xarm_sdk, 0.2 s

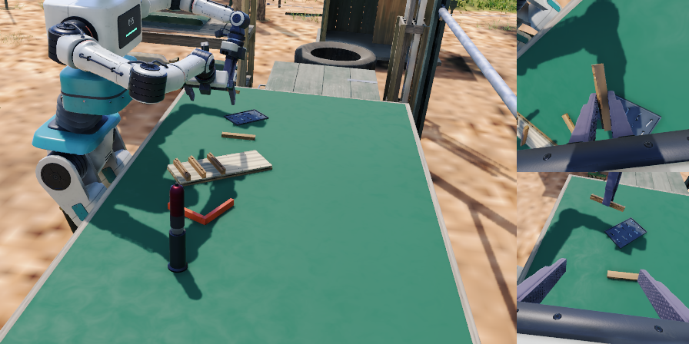R 390 85 925, 0 71 -71, 100 0 0, 128. L 384 362 867, -13 -35 -93, 30 88 -37, 18. Base. Camera 729 -1654 1598, -9 88 -47, 99 13 6
right.set_servo_cartesian([389.6, 85.0, 924.9, 180.0, -45.0, 90.0])
right.set_gripper_position(850)
left.set_servo_cartesian([384.0, 362.2, 867.5, -158.1, -0.4, 161.1])
left.set_gripper_position(123)
base.move(0.0, 0.0, 0.0)

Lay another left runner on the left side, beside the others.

right.set_servo_cartesian([389.6, 84.9, 925.1, 180.0, -45.0, 90.0])
left.set_servo_cartesian([384.8, 310.1, 872.0, -152.7, -0.3, 165.6])
left.set_gripper_position(70)
